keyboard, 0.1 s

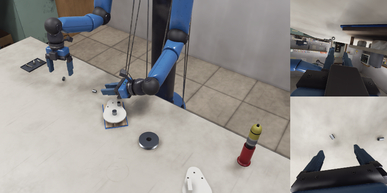R -404 737 1063, -3 100 -9, 96 0 -29, 94. L -173 753 940, -89 33 32, -34 0 -94, 29. Base. Camera 818, 0 65 76, 100 0 0

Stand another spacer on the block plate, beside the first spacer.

L> a12 f5 w12 l1
